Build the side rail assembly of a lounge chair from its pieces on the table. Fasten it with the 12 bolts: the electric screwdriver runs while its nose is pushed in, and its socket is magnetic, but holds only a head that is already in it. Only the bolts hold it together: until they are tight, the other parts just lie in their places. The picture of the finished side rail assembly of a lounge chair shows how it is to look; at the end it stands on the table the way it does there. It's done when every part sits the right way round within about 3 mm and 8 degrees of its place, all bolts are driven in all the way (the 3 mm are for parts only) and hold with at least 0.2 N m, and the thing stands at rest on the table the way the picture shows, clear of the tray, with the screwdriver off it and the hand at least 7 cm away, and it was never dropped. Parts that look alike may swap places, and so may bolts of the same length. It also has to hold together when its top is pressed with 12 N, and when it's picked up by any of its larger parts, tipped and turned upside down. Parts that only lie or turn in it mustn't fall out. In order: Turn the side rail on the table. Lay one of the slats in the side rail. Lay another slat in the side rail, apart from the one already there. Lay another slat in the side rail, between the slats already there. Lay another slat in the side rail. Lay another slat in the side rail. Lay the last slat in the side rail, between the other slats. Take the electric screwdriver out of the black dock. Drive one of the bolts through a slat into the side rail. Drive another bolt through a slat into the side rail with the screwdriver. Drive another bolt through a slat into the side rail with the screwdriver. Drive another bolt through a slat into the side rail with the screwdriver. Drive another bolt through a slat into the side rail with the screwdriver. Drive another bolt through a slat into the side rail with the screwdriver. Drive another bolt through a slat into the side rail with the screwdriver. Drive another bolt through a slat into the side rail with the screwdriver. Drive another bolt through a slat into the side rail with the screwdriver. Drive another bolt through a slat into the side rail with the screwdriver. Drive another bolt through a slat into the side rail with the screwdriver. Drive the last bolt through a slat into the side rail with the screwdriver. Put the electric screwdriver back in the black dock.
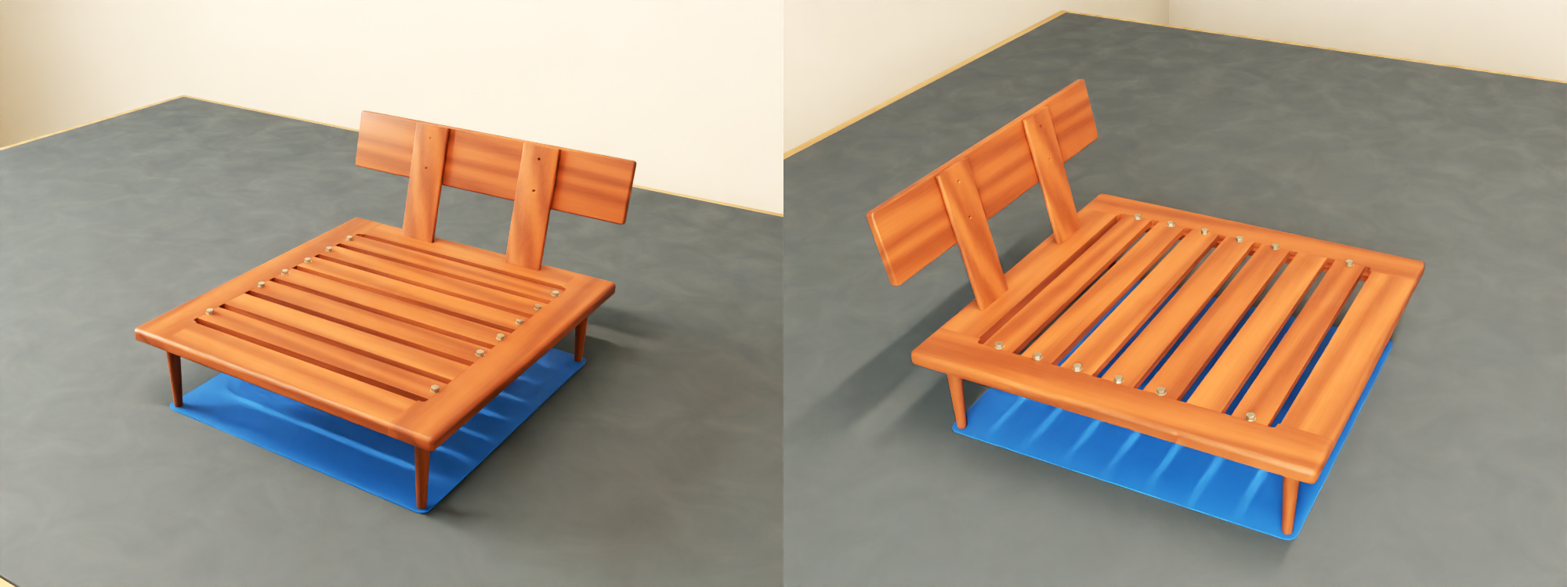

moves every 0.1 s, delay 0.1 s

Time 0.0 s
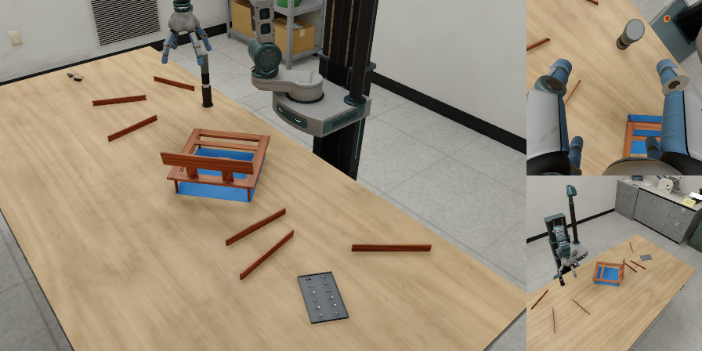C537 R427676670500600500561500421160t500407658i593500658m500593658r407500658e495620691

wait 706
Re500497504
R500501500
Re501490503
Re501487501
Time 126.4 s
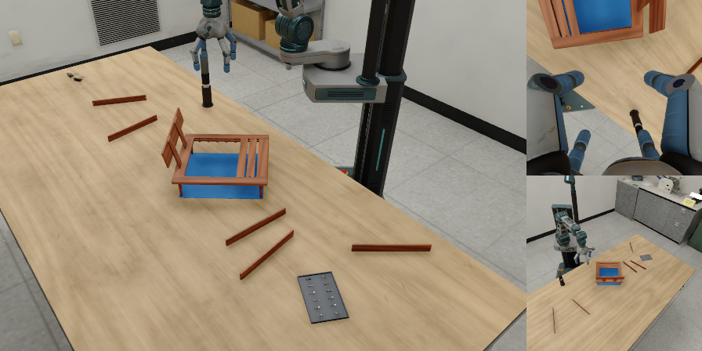C537 R454671649500600501447500585125t500428657i571500658m500572658r428500658e514597689

B471503416
R499501502 B471503417
R501500500 B472502420
R501500496 B473502422
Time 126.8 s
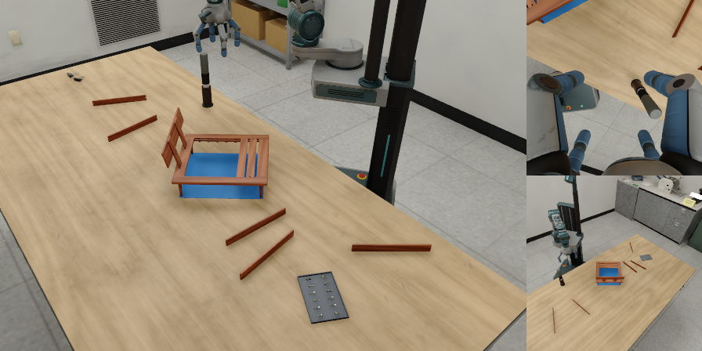C537 R457671682500600500470500595125t500428657i571500658m500572658r428500658e524597705

R501500494 B474502422
R500500497 B475502424
R500500496500499500500 B475502429
R500500493500498500500 B476502432
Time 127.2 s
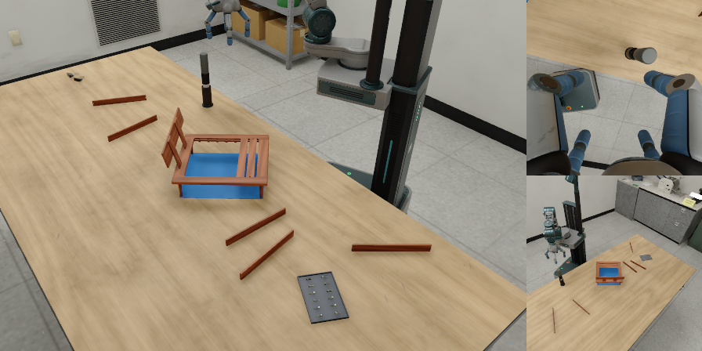C537 R464671706501600500490500599125t500428657i571500658m500572658r428500658e534597714

R500499490500498500500 B478502437
R498500490500498500500 B480502442
R497500489500498500500 B482502447
R497500488500498500500 B484502452
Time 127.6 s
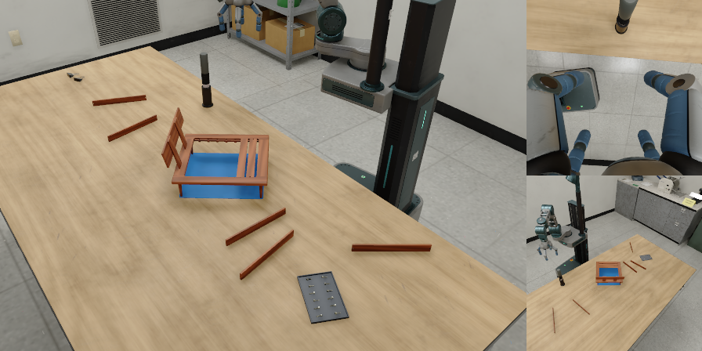C537 R475671723501600500506500600125t500428657i571500658m500572658r428500658e545597721

R497500488500497500500 B486501457
R497500488500497500500 B487501464
R496500487500497500500 B489501469
R496500487500498500500 B492501475
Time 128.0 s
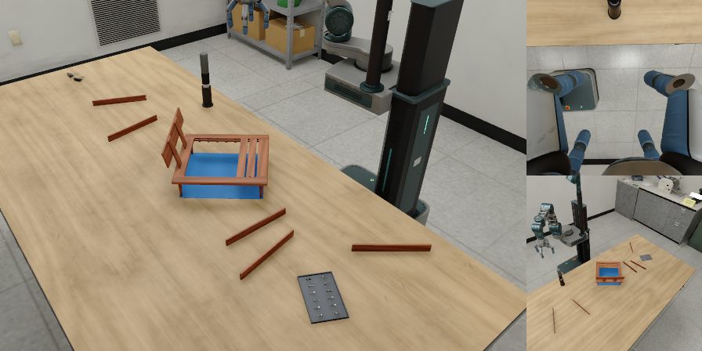C537 R483671731501600500515500599125t500428657i571500658m500572658r428500658e554598723

R496501487500497500500 B495501482
R496501486500497500500 B497501488
R496500485500497500500
R495499486500497500500 B506501498
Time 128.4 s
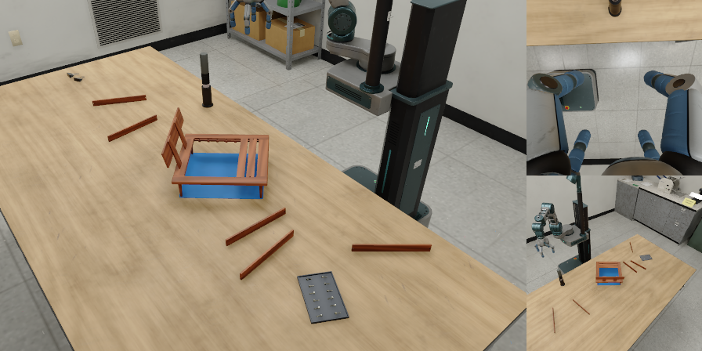C537 R484671729501600500515500599125t500428657i571500658m500572658r428500658e555598722

R496500490 B519501499
R497501495500499500500 B532501497
R499501502 B543500492
R501500505 B552500492
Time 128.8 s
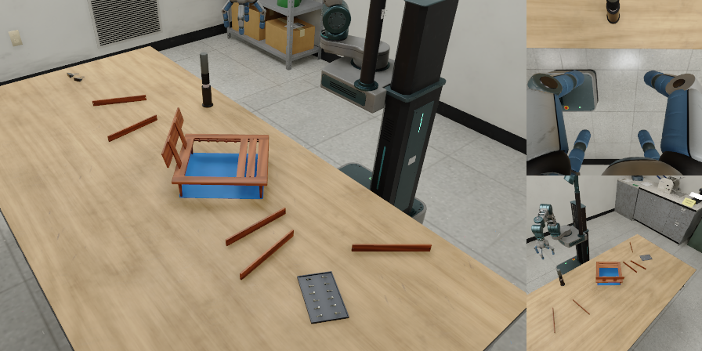C537 R475671734500600501512499599125t500428657i571500658m500572658r428500658e546598730

R501500505 B558500494
B562500495
R500500499 B562499495
B560499495
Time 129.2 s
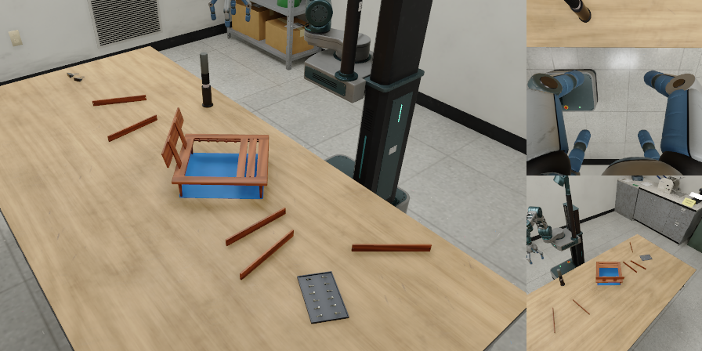C537 R461671754500600500512499599125t500428657i571500658m500572658r428500658e534598746

B554499496
R500500498 B546499497
B536499498
R501499497 B523499499
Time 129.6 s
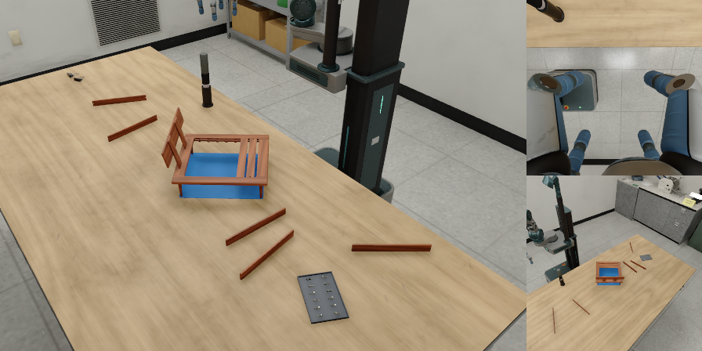C537 R446671773501600500513500599125t500428657i571500658m500572658r428500658e517598767

R501499497 B510499500
R501498495500499500500 B503499504
R499499493500498500500 B502499511
R497501490500498500500 B504499518
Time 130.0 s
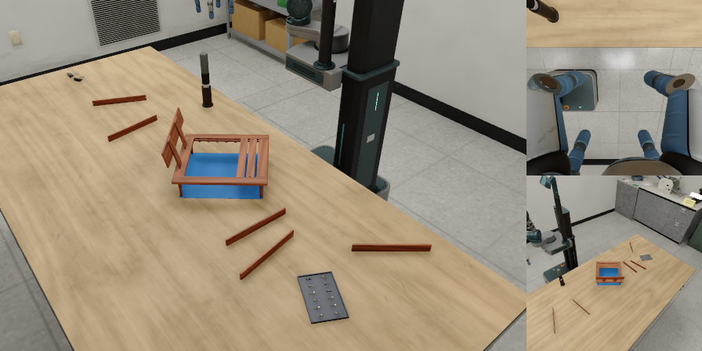C537 R444671773501600500511500599125t500428657i571500658m500572658r428500658e515598769

R496501487500497500500 B506499525
R497499485500497500500 B508499531
R497499485500497500500 B510499536
R498500486500497500500 B512499542
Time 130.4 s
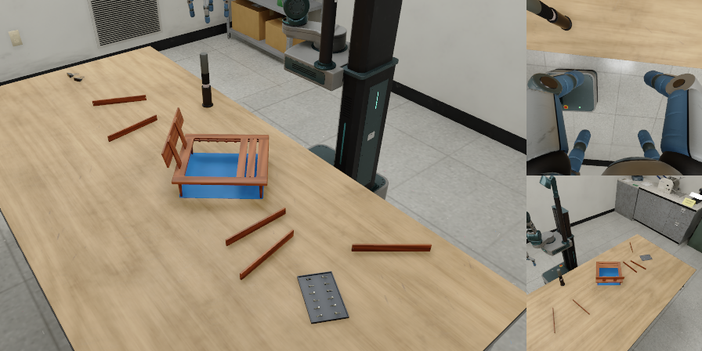C537 R439671760501600500500500600125t500428657i571500658m500572658r428500658e511598765

R499500487500497500500 B513500548
R499500487500497500500 B515500554
R500500486 B517500558
R500501488500498500500 B518500563
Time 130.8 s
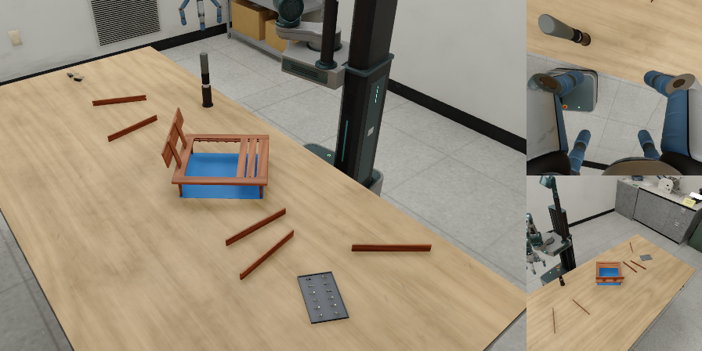C537 R432671735501600500479500598125t500428657i571500658m500572658r428500658e501598754

R501500489500497500500 B519500568
R502500488500497501500 B520501573
R502500488500498500500 B522501578
R503500489500498500500 B523501581
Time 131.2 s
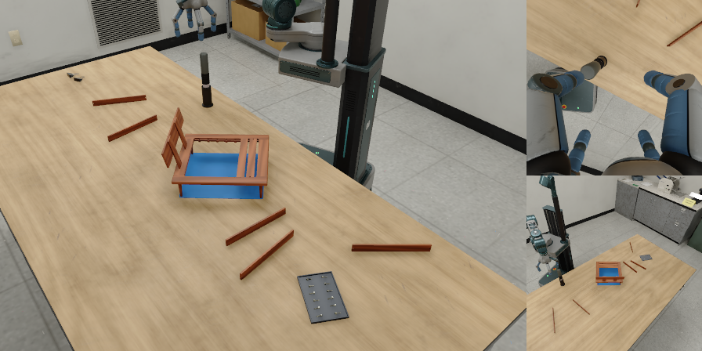C537 R430671709500600500459500591125t500428657i571500658m500572658r428500658e495598745

R503500492500498500500 B523501583
R503499494 B524502586
R503499494500498500500 B524502588
R502500495 B524502588
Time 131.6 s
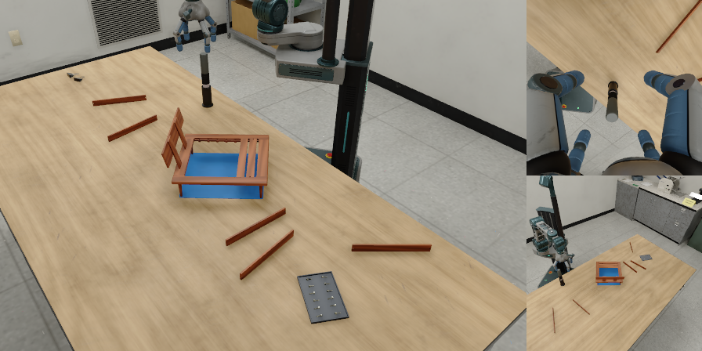C537 R437671674500600501433500574125t500428657i571500658m500572658r428500658e487598725

R502500497 B525502588
B525502588
R500500500 B525502587
R500500501 B524502586
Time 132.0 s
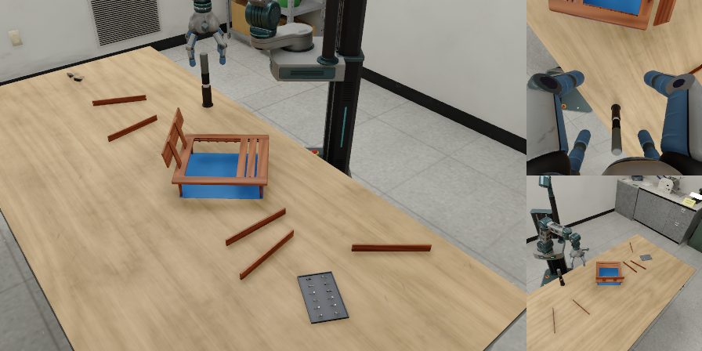C537 R449671649500600501418500557125t500428657i571500658m500572658r428500658e485599713

R499500502 B524502584
R498500502500501500500 B523502581
R496500502 B522502578
R494500503500501500500 B521502574
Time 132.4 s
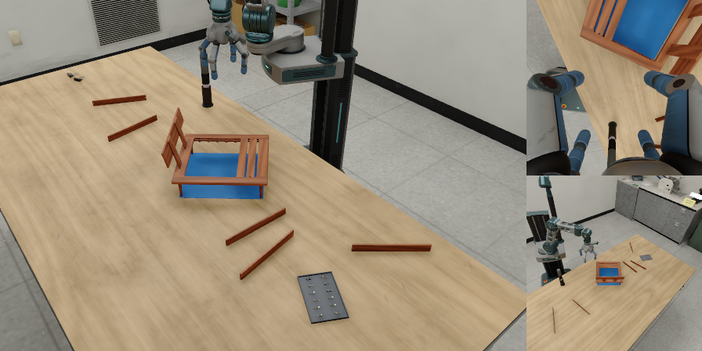C537 R468671625500600501406500533125t500428657i571500658m500572658r428500658e487599694

R493500504499502500500 B521502570
R491500504 B519502565
R491499504500502500500 B518502560
R490499504500502500500 B516501554
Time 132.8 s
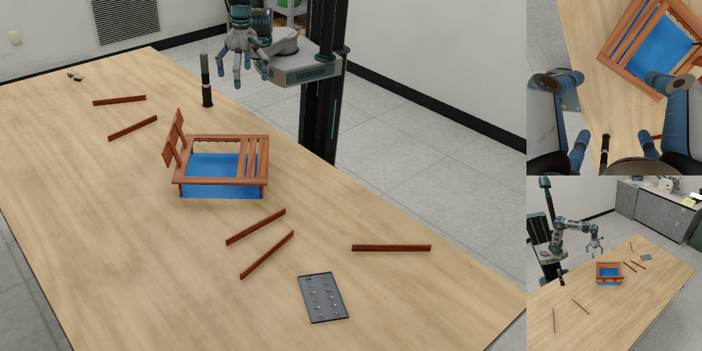C537 R484671611500600500401500516125t500428657i571500658m500572658r428500658e490598683

R488500504500503500500 B515501548
R487500504500503500500 B513501543
R488500503500503500500 B511501538
R488500503500503500500 B509501532
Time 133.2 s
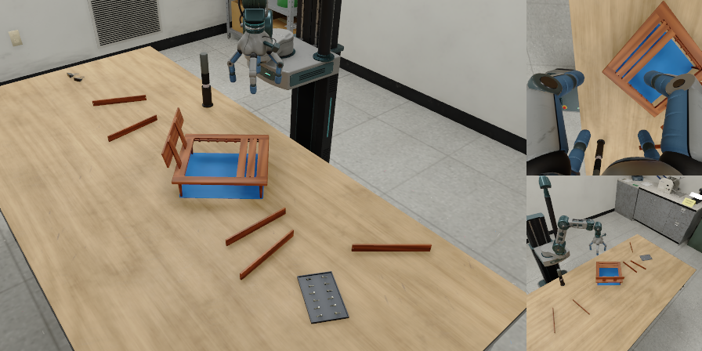C537 R492671604500600500400500506125t500428657i571500658m500572658r428500658e492598676

R487500504500503500500 B508501526
R486500503500503500500 B506501519
R486500503500503500500 B504501512
R485499503500503500500 B501501506
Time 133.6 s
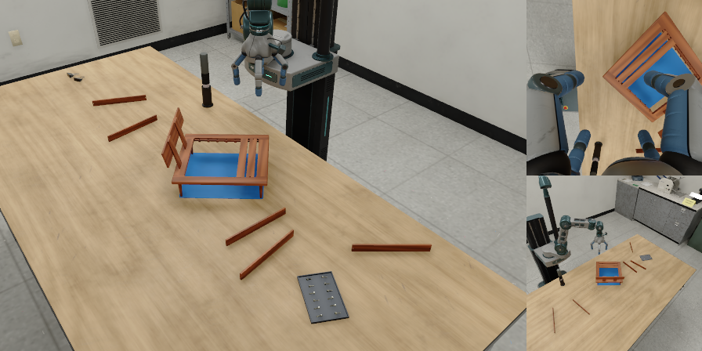C537 R493671602500600500400500505125t500428657i571500658m500572658r428500658e492598674

R485499503500503500500
R488499503
R492500502500501500500
hold
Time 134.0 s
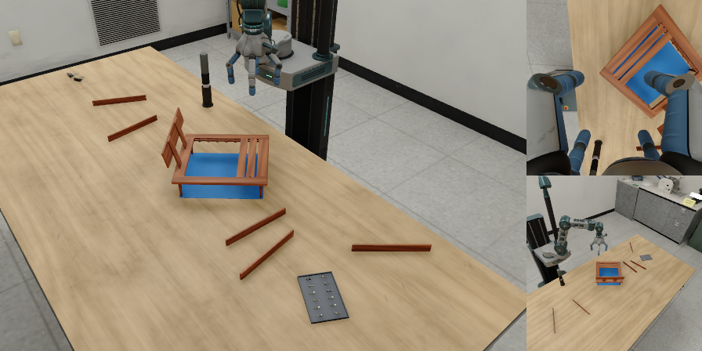C537 R489671603500600500400500507125t500428657i571500658m500572658r428500658e491598675

R498500501
hold
hold
hold
hold
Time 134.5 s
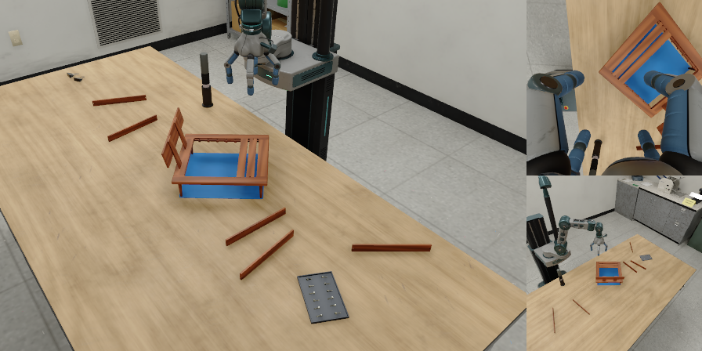C537 R488671603500600500400500507125t500428657i571500658m500572658r428500658e490598675

hold
B500500500
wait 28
R498500500
R491502500
R482504500
R470507499500499500500
R461509499t500501500i499500500m500499500
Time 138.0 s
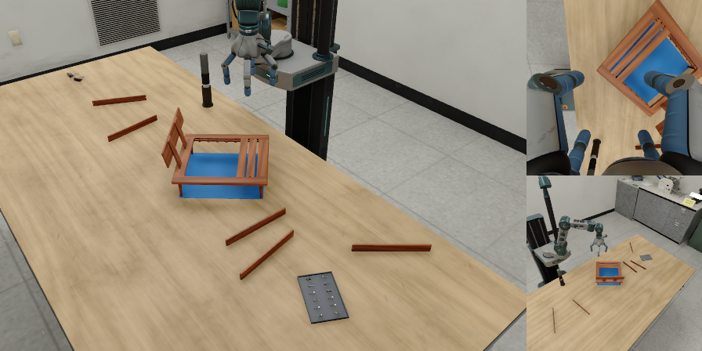C537 R485672603500600500400500507125t500428657i571500658m500572658r428500658e489598675

R454512501t500505500i494500500m500494500r505500500
R450514502500499500500t500509501i488500501m500488501r511500501
R447515503t500512500i483500500m500483500r517500500
R445514503t500508500i489500500m500489500r511500500
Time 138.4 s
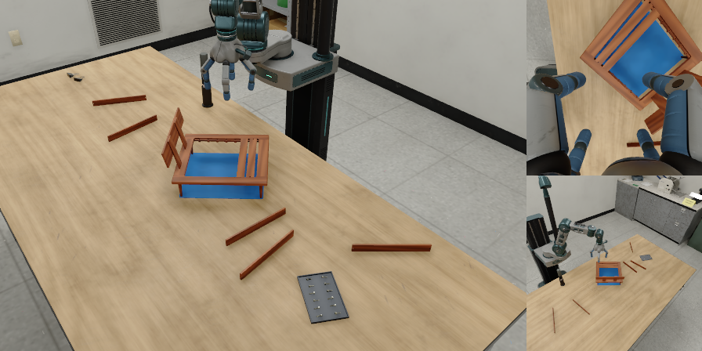C537 R467676603500600501400500506115t500433657i566500658m500567658r432500658e481600673

R445511506499499501500t500498500i504500499m500503499r498500499
R446509509t500497500i506500499m500505499r496500499
R447510512500499500500t500498500i505500500
R446511514500499500500i498500500m500498500r501500500
